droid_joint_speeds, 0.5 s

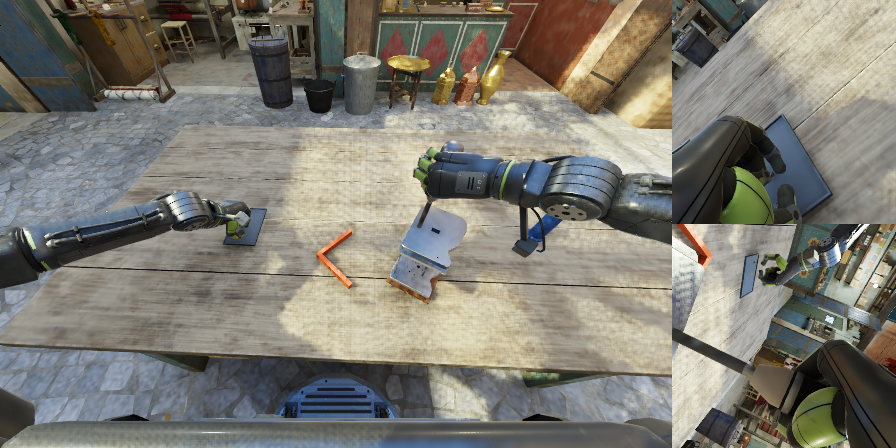R joints 119 75 -121 130 67 -15 -51, 485 -183 281, 92 9 -39, -12 99 -7, 0, tips 15 40 123, 21 47 124, 5 46 122, -12 47 122, -28 48 109. L joints 76 60 -97 104 47 -46 54, 522 263 44, 1 0 -100, -99 15 -1, 4, tips 18 -33 106, 18 -61 108, 6 -44 74, -10 -41 66, -21 -39 60. Torso joints 376. Base. Head 0 50. Camera 99 0 580, 64 0 -77, 0 -100 0

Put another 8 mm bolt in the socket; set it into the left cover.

[0.02, 0.00, -0.01, -0.01, 0.04, 0.00, -0.04, 1.00, 0.000, 0.000, 0.000, 0.000, 0.002, 0.003, 0.000, 0.000, 0.000, 0.000, 0.000, 0.000, -0.003, 0.000, 0.000, -0.06, 0.05, 0.02, -0.14, 0.00, 0.04, 0.04, 0.96, 0.000, 0.000, 0.000, 0.000, 0.000, 0.000, 0.000, 0.000, 0.000, 0.000, 0.000, 0.000, 0.000, 0.000, 0.000, 0.000, 0.000, 0.000, 0.000, 0.00, 0.00]
